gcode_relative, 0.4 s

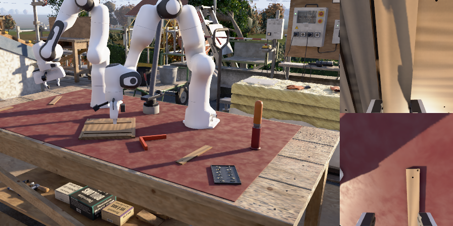R 201 -652 884, -14 23 -96, 52 -81 -27, 55. L 388 58 820, -1 0 -100, -78 -63 1, 33. Camera 1625 1195 1341, -80 -52 -28, -55 84 1

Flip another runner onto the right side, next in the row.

T1 G91 G1 X-70.1 Y-44.2 Z-8.8 A-7.8 B-5.2 C4.0 S55.3
T2 G91 G1 X0.0 Y0.0 Z0.0 A0.0 B0.0 C0.0 S0.1
